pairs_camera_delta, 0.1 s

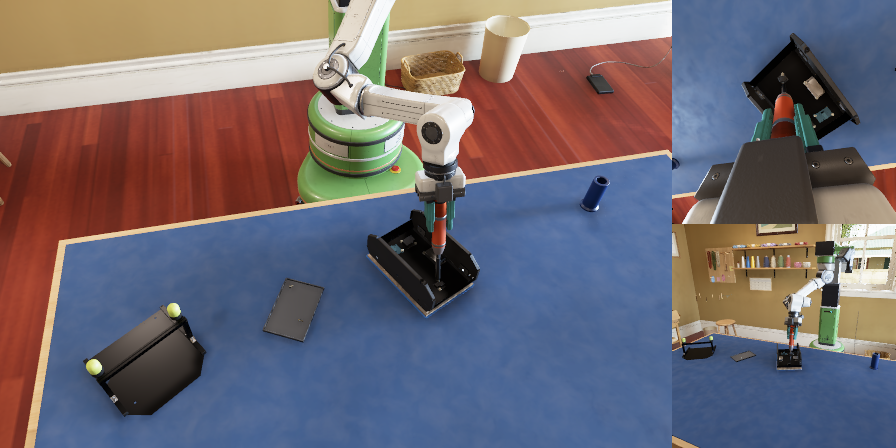R 225 -1 1180, 9 85 52, -99 12 -2, 30. Base. Camera 1819, 0 -66 -75

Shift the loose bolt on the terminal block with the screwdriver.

position x=-3 y=-6 z=+13 rotation rx=-5.0 ry=+1.5 rz=-1.3 grip=-30 | base forward=+0 left=+0 turn_left=+0.0
